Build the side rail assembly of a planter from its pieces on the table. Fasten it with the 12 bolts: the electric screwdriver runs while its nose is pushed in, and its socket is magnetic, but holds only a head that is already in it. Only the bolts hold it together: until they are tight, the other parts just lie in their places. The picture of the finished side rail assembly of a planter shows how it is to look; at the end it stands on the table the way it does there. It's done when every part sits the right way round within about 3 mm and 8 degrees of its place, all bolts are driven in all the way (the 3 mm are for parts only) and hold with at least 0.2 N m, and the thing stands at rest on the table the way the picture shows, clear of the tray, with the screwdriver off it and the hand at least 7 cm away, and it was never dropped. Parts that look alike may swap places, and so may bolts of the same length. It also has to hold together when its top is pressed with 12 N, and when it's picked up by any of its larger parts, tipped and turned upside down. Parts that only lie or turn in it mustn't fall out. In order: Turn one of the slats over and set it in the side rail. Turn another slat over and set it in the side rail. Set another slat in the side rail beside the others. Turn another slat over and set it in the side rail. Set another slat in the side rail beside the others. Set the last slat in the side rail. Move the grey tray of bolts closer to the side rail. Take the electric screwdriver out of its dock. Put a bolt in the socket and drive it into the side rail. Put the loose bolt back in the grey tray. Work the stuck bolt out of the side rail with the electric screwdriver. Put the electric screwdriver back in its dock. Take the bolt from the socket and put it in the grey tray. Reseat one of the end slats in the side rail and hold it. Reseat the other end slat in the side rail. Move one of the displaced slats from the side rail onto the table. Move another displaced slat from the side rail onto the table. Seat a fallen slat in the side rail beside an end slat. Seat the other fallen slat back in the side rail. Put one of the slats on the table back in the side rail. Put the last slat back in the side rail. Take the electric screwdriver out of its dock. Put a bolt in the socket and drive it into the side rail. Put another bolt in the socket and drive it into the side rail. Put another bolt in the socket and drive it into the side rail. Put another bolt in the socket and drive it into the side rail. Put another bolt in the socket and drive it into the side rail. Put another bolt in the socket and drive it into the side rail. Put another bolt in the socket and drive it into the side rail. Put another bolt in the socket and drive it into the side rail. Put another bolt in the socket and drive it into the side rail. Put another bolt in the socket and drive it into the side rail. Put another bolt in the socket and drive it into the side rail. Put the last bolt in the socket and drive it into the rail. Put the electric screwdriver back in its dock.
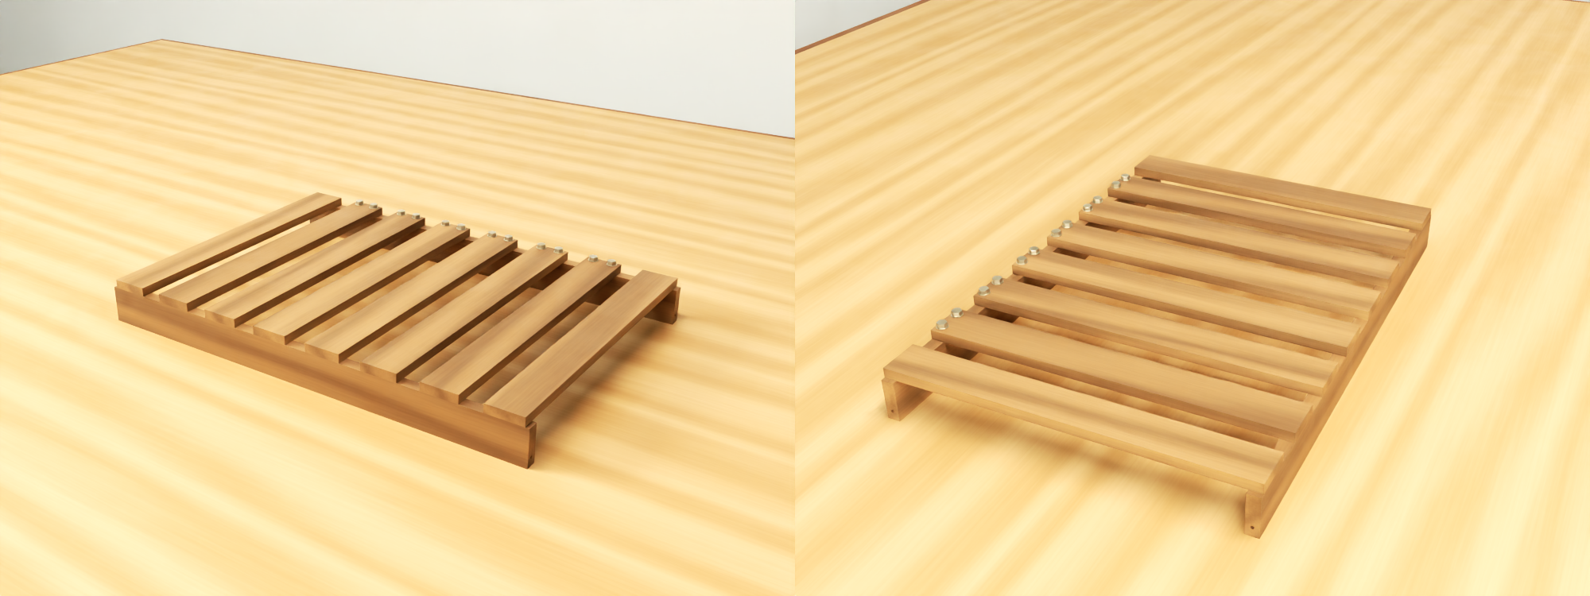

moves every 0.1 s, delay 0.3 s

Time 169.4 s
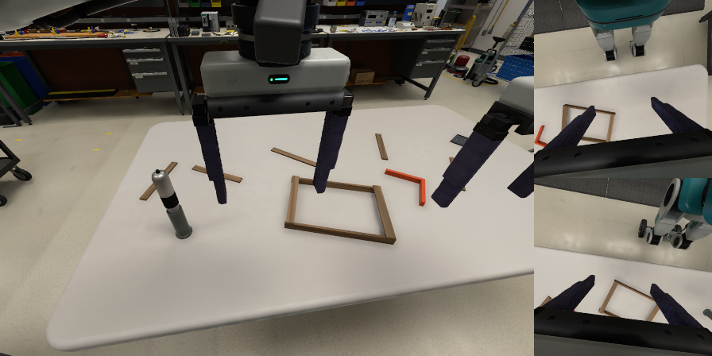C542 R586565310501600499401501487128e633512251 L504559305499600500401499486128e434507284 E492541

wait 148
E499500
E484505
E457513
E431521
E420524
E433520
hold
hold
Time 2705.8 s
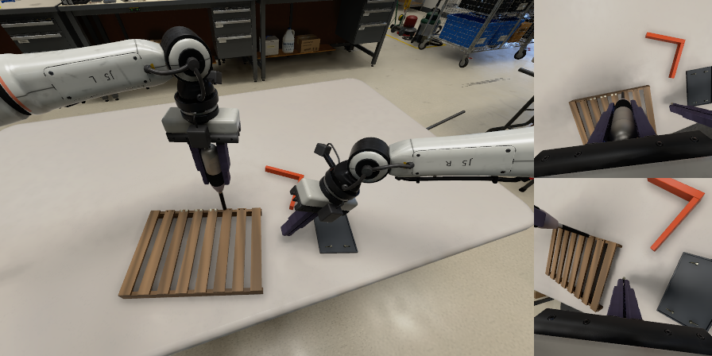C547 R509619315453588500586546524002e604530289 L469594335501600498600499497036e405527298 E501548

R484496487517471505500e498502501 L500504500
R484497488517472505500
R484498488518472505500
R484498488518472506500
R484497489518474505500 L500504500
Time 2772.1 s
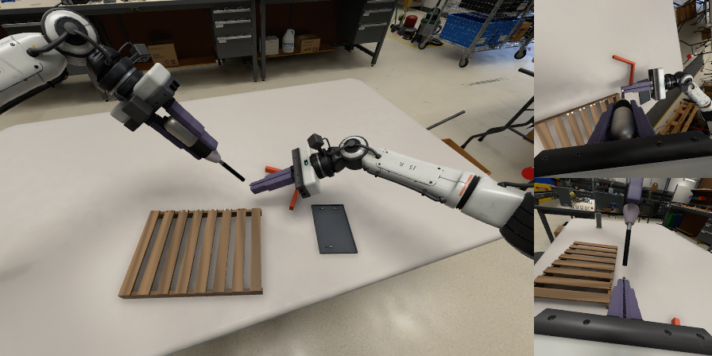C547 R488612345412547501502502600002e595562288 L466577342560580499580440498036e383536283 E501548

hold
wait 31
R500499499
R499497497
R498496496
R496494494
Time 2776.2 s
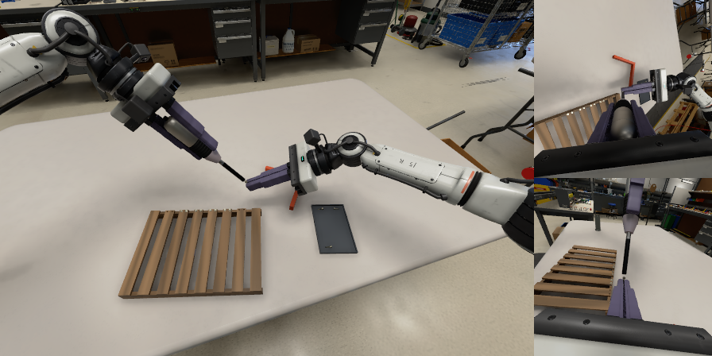C547 R486608344412547502503501600002e595560288 L466577342560580499580440498036e384536283 E501548

R498498499500500499500
R498499500500500497500e498491505
R498499500500500494500
R499499499500499492500
R500498499499499489500
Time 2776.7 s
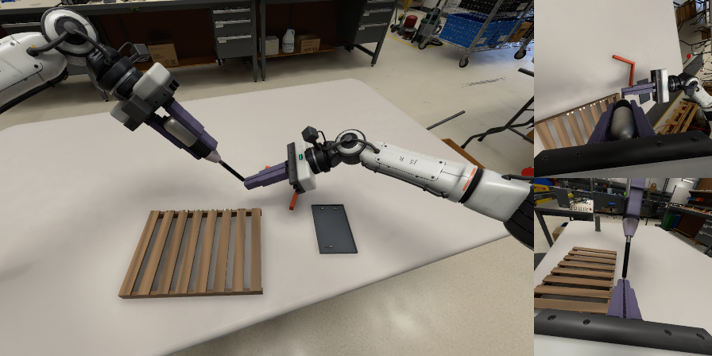C547 R485607344412547502503502600002e595559289 L466577342560580498580440498036e384536283 E501548

R501498499499500488500
R501498500500500487500
R501499500500500489500
hold
R500499500500500499500
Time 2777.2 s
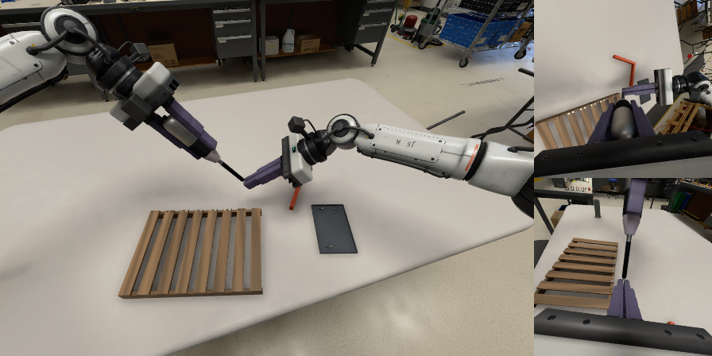C547 R486606344422563501503502600002e593548294 L466577342560580498580440498036e384536283 E501548

hold
hold
hold
hold
hold
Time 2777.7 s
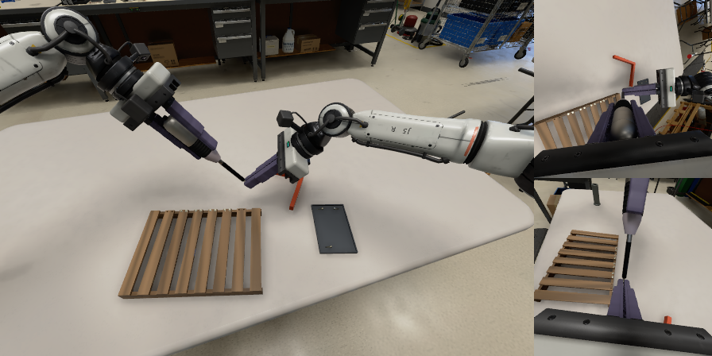C547 R486606344429571501503501600002e590542296 L466577342560580499580440498036e384536283 E501548

L501500500502503500500
R500500499 L501500500508510500500
R501500499 L501500500513517499500
L500500500515520499500e499500499
L499500500516522499500
L499500500517523499500
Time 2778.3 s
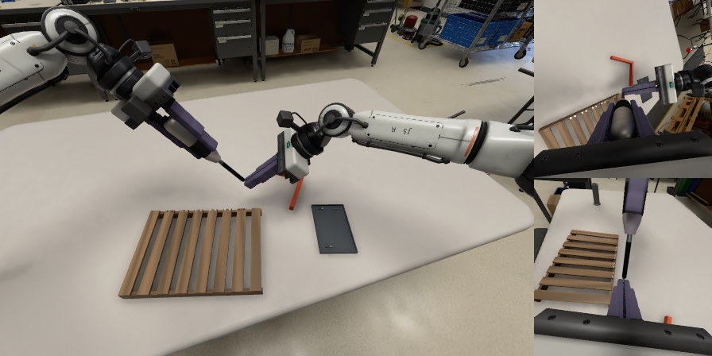C547 R486606344429571501503501600002e590542296 L466577342559580498580441485036e384536283 E501548

L499500501518524500500
R500499500 L500499501518525500500
R500499500 L500499501518525499500
R500499500 L500499501518524499500
L499499500516521500500
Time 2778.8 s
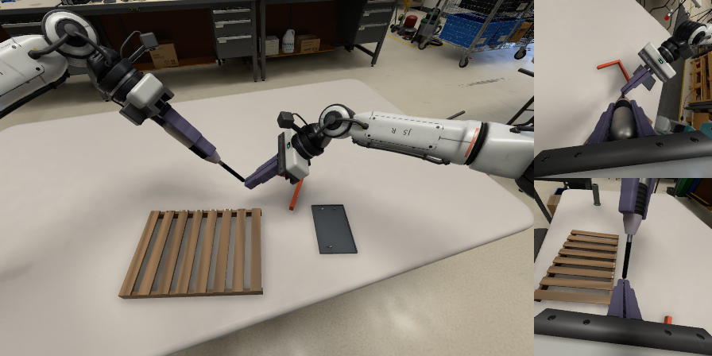C547 R486606343429571501503501600002e590542296 L465578342559580498561453436036e384538283 E501548

L500499500512515500500
hold
R500499500 L500499501497496500500
L500499500494491500500
L500499500
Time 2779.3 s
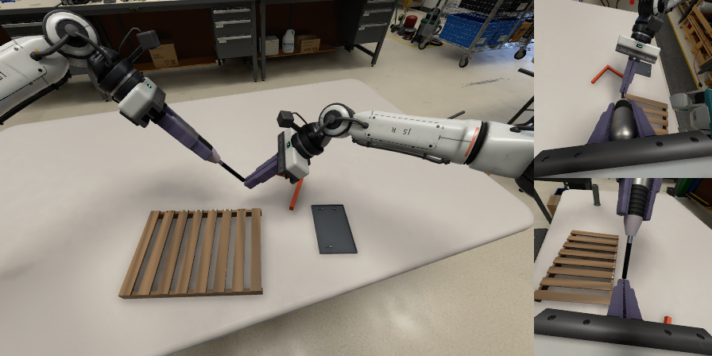C547 R486606344429571501503501600002e590542296 L465578343559581498532474409036e384540284 E501548

L500499500499498500500
hold
L500499500
hold
hold
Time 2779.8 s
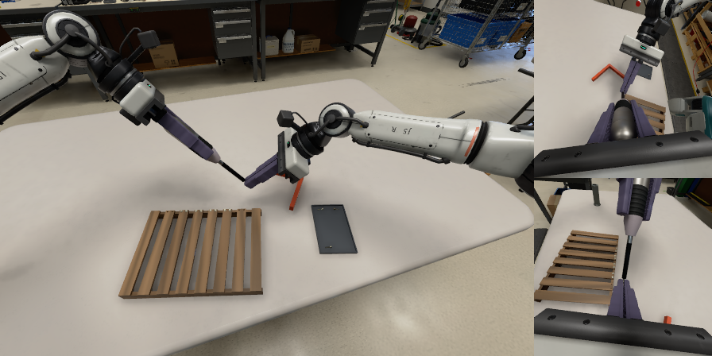C547 R486606344429571501503501600002e590542296 L465578343559580497539468413036e384539284 E501548

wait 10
R499500499500500500523
hold
hold
hold
hold
hold
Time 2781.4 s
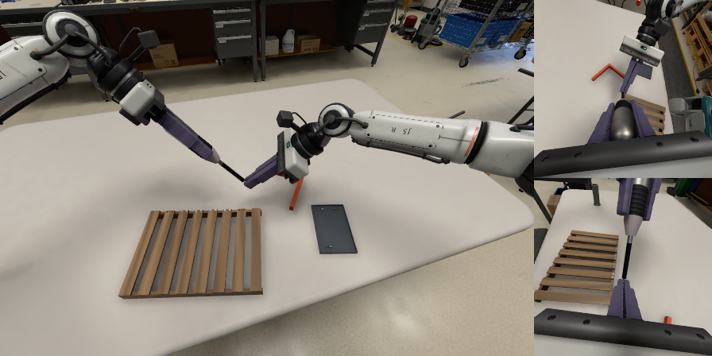C547 R486606343429571501503501600002e590542296 L465578343559581497539468413036e384539284 E501548

R502500500
R505500501
R510499500498501500475 L499499500500499501500
R515499498495504499500 L496499499498497502500
R519500496492509497500 L492500498496494504500
